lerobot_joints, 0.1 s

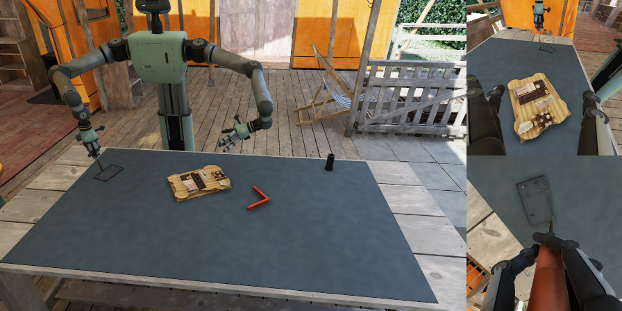R joints 71 48 -85 93 -84 -12 75, 503 -289 186, -6 -2 -100, 50 86 -4, 26, tips 0 -14 143, 23 -9 143, 0 30 147, -23 -2 145. L joints 67 68 -91 61 -79 68 74, 451 400 271, 0 -91 -42, -100 0 0, 126, tips 0 76 145, 23 -102 130, 0 -74 147, -23 -102 129. Torso joints 871. Base. Camera 1808 554 987, -85 -6 -52, -7 100 0
{"right_j1.pos": 71.1, "right_j2.pos": 48.0, "right_j3.pos": -85.4, "right_j4.pos": 93.3, "right_j5.pos": -84.0, "right_j6.pos": -11.7, "right_j7.pos": 74.7, "right_grip.pos": 20, "right_thumb_x.pos": 0.0, "right_thumb_y.pos": -13.6, "right_thumb_z.pos": 143.0, "right_index_x.pos": 23.0, "right_index_y.pos": -8.8, "right_index_z.pos": 142.8, "right_middle_x.pos": 0.0, "right_middle_y.pos": 29.7, "right_middle_z.pos": 147.2, "right_ring_x.pos": -23.0, "right_ring_y.pos": -2.1, "right_ring_z.pos": 145.0, "left_j1.pos": 66.6, "left_j2.pos": 67.9, "left_j3.pos": -91.5, "left_j4.pos": 61.4, "left_j5.pos": -79.2, "left_j6.pos": 67.5, "left_j7.pos": 74.4, "left_grip.pos": 100, "left_thumb_x.pos": 0.0, "left_thumb_y.pos": 76.1, "left_thumb_z.pos": 145.4, "left_index_x.pos": 23.0, "left_index_y.pos": -101.9, "left_index_z.pos": 129.9, "left_middle_x.pos": 0.0, "left_middle_y.pos": -73.8, "left_middle_z.pos": 146.8, "left_ring_x.pos": -23.0, "left_ring_y.pos": -102.5, "left_ring_z.pos": 129.0, "t1.pos": 870.6, "forward.pos": 0.0, "left.pos": 0.0, "turn_left.pos": 0.0}

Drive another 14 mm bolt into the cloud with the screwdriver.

{"right_j1.pos": 71.1, "right_j2.pos": 48.1, "right_j3.pos": -85.3, "right_j4.pos": 93.8, "right_j5.pos": -83.9, "right_j6.pos": -11.9, "right_j7.pos": 74.9, "right_grip.pos": 9, "right_thumb_x.pos": 0.0, "right_thumb_y.pos": 10.5, "right_thumb_z.pos": 129.5, "right_index_x.pos": 23.0, "right_index_y.pos": -9.3, "right_index_z.pos": 142.7, "right_middle_x.pos": 0.0, "right_middle_y.pos": -3.0, "right_middle_z.pos": 135.2, "right_ring_x.pos": -23.0, "right_ring_y.pos": -7.1, "right_ring_z.pos": 143.0, "left_j1.pos": 66.8, "left_j2.pos": 67.8, "left_j3.pos": -91.8, "left_j4.pos": 61.2, "left_j5.pos": -79.3, "left_j6.pos": 67.7, "left_j7.pos": 74.2, "left_grip.pos": 100, "left_thumb_x.pos": 0.0, "left_thumb_y.pos": 76.1, "left_thumb_z.pos": 145.4, "left_index_x.pos": 23.0, "left_index_y.pos": -103.3, "left_index_z.pos": 128.3, "left_middle_x.pos": 0.0, "left_middle_y.pos": -73.8, "left_middle_z.pos": 146.8, "left_ring_x.pos": -23.0, "left_ring_y.pos": -102.5, "left_ring_z.pos": 129.0, "t1.pos": 870.7, "forward.pos": 0.0, "left.pos": 0.1, "turn_left.pos": 0.0}
